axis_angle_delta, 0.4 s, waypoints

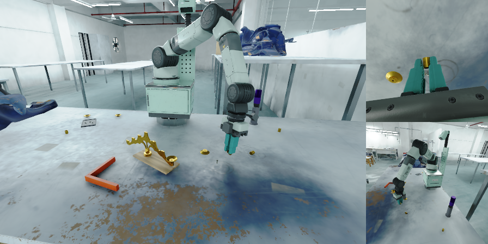R 397 321 47, 6 -8 -100, 76 64 0, 14. Camera 1032 231 401, -92 -14 -36, -15 99 0

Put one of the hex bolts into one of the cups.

position: -0.5 0.8 -0.4; rotation: -0.76 -0.65 0.00 15.0; gripper: 1.1
